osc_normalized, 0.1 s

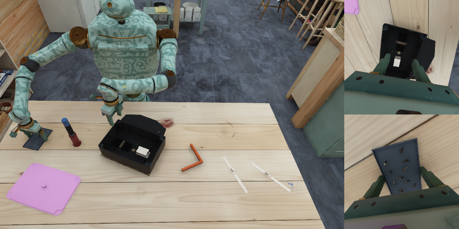R 447 -517 13, 0 0 -100, -25 -97 0, 96. L 505 -17 260, -1 -2 -100, -91 41 0, 60. Base. Camera 1183 207 1083, -65 5 -76, 3 100 4

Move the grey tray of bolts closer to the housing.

[0.000, 0.000, 0.015, 0.000, 0.000, 0.000, -0.56, 0.000, 0.000, 0.000, 0.000, 0.000, 0.000, -0.09, 0.000, 0.000, 0.000]
